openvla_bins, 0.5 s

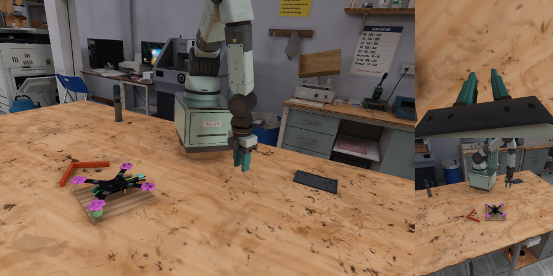R 118 94 834, 4 89 44, 56 34 -75, 30. Camera 1220, 7 -93 -37

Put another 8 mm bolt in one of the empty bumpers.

182 134 138 139 65 96 81
